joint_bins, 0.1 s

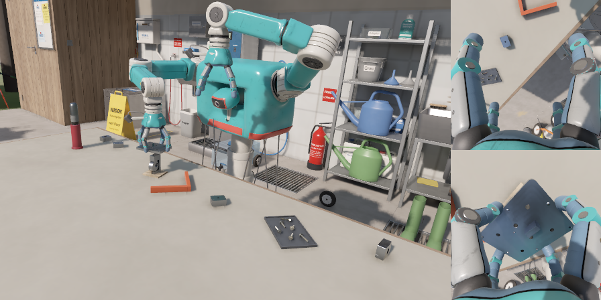R joints 92 22 -80 79 92 -83 -128, 466 3 107, -1 0 -100, -91 -41 0, 75, tips 0 -46 123, 54 0 123, 0 43 123, -56 0 123. L joints 105 74 -68 110 -62 102 -26, 390 252 338, 0 0 -100, 0 -100 0, 126, tips 0 73 123, 73 0 123, 0 -73 123, -73 0 123. Torso joints 378. Base. Camera 1041 986 470, -66 -69 -31, -73 68 6

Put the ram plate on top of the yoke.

126 127 127 128 127 129 128 123 128 128 128 128 128 128 128 128 128 128 128 128 128 128 128 128 128 128 128 255 128 128 128 128 128 128 128 128 128 128 128 128 128 128 128 128
